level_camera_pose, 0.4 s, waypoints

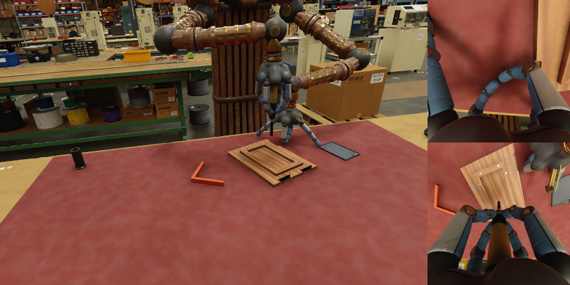R 211 348 976, 1 100 -1, 82 -1 -57, 24, tips 0 -21 177, 23 1 178, 0 23 178, -22 2 179. L 329 588 1156, 0 100 0, -47 0 -88, 6, tips 0 13 163, 145 0 158, 0 -13 163, -146 0 157. Base. Camera 589, -2 44 90, 100 5 0
R553587494501600499582499443024t500500500i500500500m500500500r500500500 L582647539500600500453500412006t500500500i500500500m500500500r500500500 B500500500

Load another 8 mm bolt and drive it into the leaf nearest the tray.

R553587494501600499582499443010t499527482i466500477m499462473r535502477 L582647539500600500453500412002t500496500i499500501m500504500
